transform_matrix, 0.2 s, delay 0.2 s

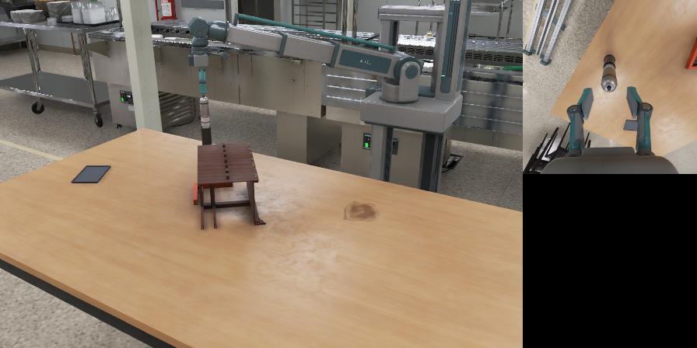R 627 -573 266, 0 0 -100, 78 62 0, 56. Base. Camera 2148 689 763, -76 -51 -40, -54 84 -3
matrix: -0.622 0.783 -0.004 0.627 0.783 0.622 0.004 -0.573 0.006 0.000 -1.000 0.266; gripper: 0.056
base: 0.000 0.000 0.000

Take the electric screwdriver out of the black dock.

matrix: -0.622 0.783 0.002 0.626 0.783 0.622 0.011 -0.575 0.007 0.008 -1.000 0.236
